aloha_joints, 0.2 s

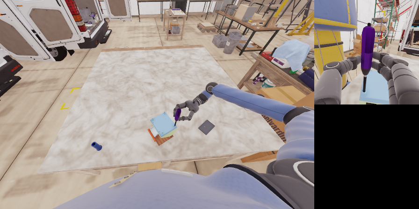R joints 48 57 -70 101 -69 62 99, 509 -181 337, -54 84 -6, 84 54 1, 23, tips 0 -24 176, 15 22 178, -15 22 178. Torso joints 904. Base. Head -4 51. Camera 131 -13 953, 62 -4 -78, -7 -100 0
[0.845, 0.999, -1.214, 1.766, -1.196, 1.087, 1.721, 0.15, 0.000, -0.024, 0.176, 0.015, 0.022, 0.178, -0.015, 0.022, 0.178, 0.904, 0.000, 0.000, 0.000, -0.066, 0.896]

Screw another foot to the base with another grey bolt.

[0.845, 0.999, -1.215, 1.766, -1.196, 1.084, 1.721, 0.06, 0.000, 0.005, 0.162, 0.015, 0.000, 0.169, -0.015, -0.002, 0.168, 0.904, 0.000, 0.000, 0.000, -0.065, 0.896]
